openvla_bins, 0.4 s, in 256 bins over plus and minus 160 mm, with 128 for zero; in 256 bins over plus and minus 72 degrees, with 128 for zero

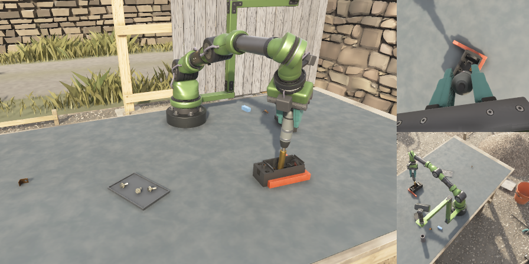R 238 -34 778, 23 61 76, 84 27 -48, 31. Camera 493, -1 -90 -43

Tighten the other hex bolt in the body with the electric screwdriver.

120 115 125 122 129 126 1
